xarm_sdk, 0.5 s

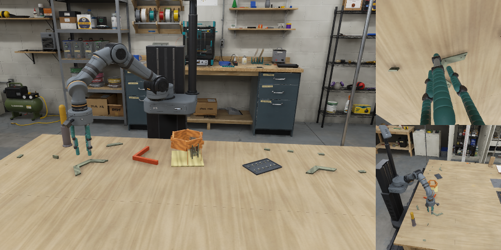R 544 -274 51, 0 0 -100, -50 87 0, 49. Base. Camera 1676 307 595, -94 -9 -33, -10 100 0
arm.set_servo_cartesian([544.2, -274.4, 50.8, -179.9, 0.1, -149.9])
arm.set_gripper_position(322)
base.move(0.0, 0.0, 0.0)

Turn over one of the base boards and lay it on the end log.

arm.set_servo_cartesian([565.7, -270.8, 46.3, -179.9, 0.1, -135.3])
arm.set_gripper_position(262)
base.move(0.0, 0.2, 0.0)
